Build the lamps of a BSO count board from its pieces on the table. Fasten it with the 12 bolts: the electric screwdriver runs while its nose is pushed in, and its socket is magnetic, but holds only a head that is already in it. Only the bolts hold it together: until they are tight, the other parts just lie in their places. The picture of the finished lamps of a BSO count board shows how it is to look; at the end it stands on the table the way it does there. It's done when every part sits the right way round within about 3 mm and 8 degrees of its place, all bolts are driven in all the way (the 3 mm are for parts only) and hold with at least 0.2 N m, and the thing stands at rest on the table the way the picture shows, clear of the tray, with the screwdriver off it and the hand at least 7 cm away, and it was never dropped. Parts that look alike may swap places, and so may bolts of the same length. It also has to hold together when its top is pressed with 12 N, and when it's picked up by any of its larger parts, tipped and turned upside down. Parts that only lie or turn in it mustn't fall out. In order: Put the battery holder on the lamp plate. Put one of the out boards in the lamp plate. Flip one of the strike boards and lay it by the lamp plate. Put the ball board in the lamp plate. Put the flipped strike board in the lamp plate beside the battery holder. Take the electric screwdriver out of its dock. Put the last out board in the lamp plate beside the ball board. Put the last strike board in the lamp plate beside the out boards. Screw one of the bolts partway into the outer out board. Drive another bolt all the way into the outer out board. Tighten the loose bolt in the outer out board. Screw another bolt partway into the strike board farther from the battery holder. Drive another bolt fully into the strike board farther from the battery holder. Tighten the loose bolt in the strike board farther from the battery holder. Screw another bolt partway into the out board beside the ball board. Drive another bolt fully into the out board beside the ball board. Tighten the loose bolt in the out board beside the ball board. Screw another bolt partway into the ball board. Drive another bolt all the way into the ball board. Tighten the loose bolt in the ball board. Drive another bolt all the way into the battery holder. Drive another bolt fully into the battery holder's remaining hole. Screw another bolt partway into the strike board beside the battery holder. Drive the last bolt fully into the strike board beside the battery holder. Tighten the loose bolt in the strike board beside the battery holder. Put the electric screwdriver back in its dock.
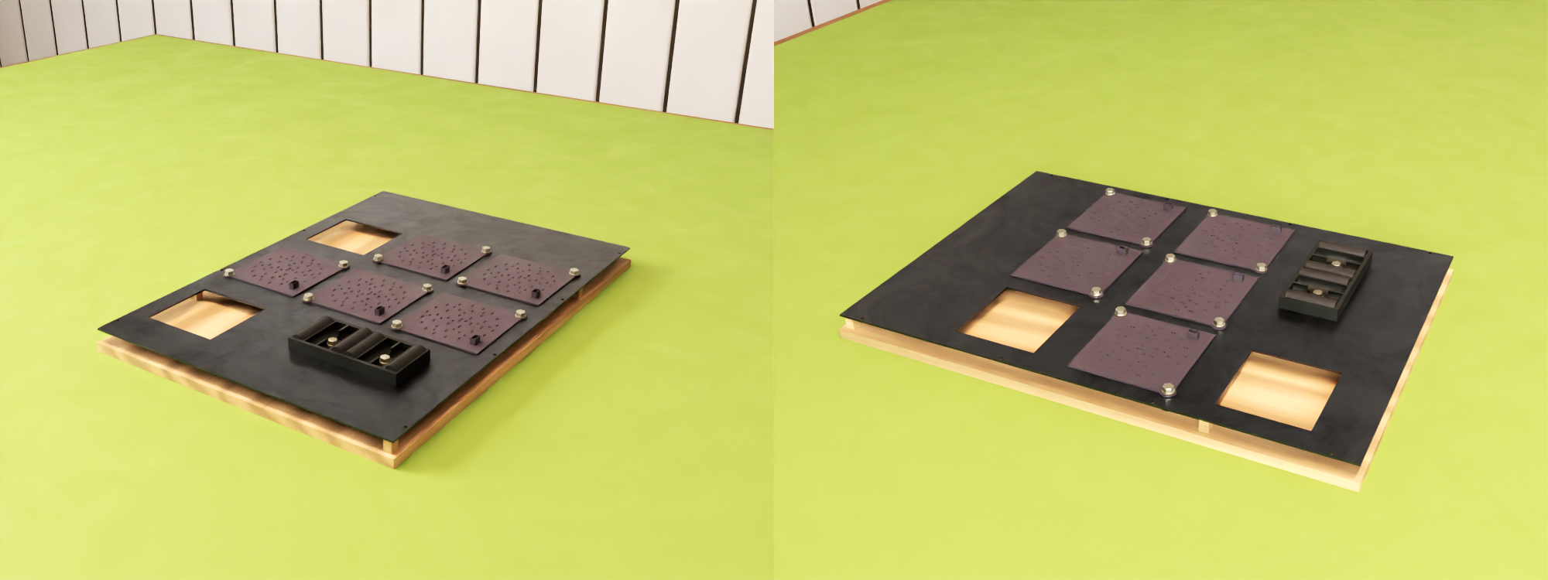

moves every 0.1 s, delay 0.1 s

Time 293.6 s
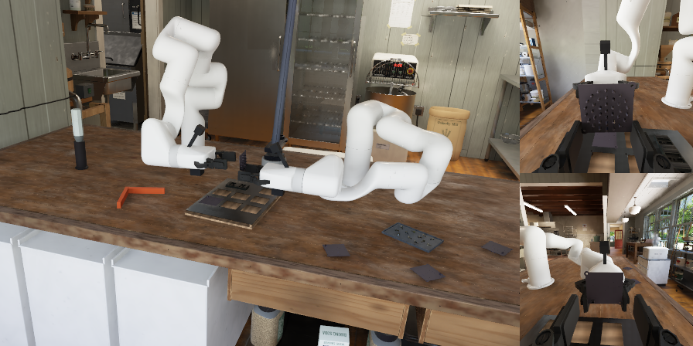C520 R480608569596493471472502404069e447522636 L490616566404500528528500596061e644604582

R514498497500501501500
R512498498
R510499498
R507499498
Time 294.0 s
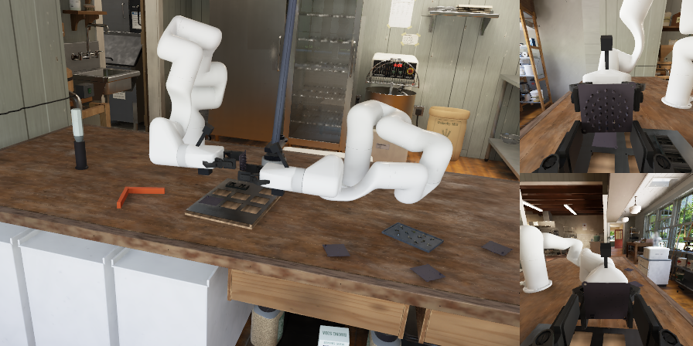C520 R486607568596494471471501404069e448521637 L490616566404500528528500596061e644604582

R505499498
R503500499
hold
R500500500
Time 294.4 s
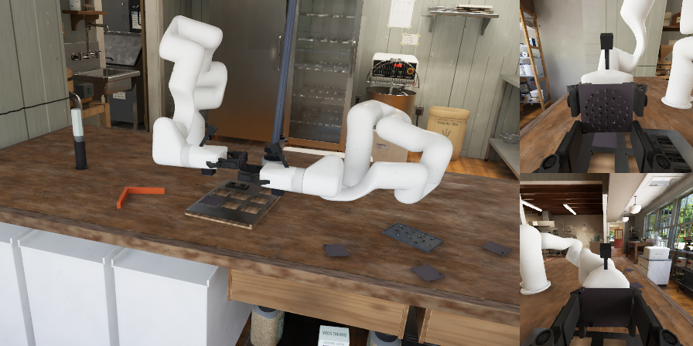C520 R488607567595494471471501404069e448520638 L490616566404500528528500596061e644604582

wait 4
R500500500500500500497
hold
R500500500500500500493
hold
